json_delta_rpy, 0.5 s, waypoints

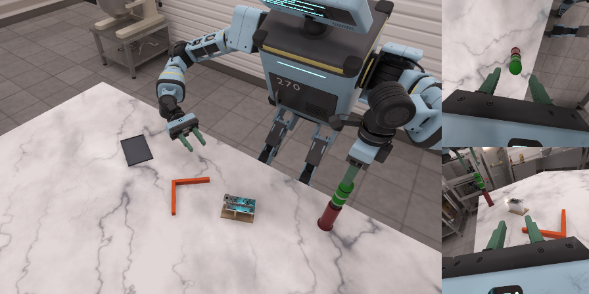R 476 -202 113, 33 93 -17, 94 -34 -4, 40. L 432 274 261, 0 -1 -100, -100 7 0, 60. Base. Camera 990 261 798, -58 -40 -71, -58 81 1

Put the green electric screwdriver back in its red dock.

{"right": {"position": {"x": -0.1, "y": 0.0, "z": -0.2}, "rotation": {"roll": 0.0, "pitch": 0.1, "yaw": 0.0}}, "left": {"position": {"x": -1.0, "y": 0.0, "z": 2.0}, "rotation": {"roll": 0.2, "pitch": 0.0, "yaw": 0.0}}}
